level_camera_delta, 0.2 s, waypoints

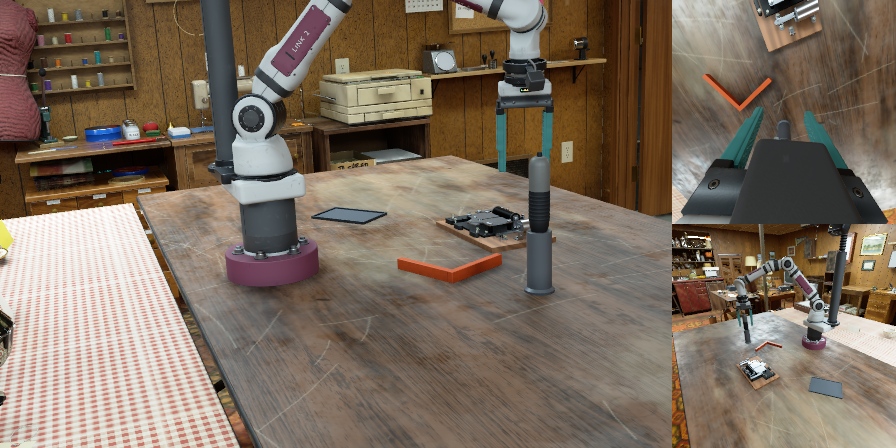R 299 261 1348, 0 100 8, 99 1 -11, 60. Camera 450, -2 25 97, 100 7 0

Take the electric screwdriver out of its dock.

R500472462496512502500
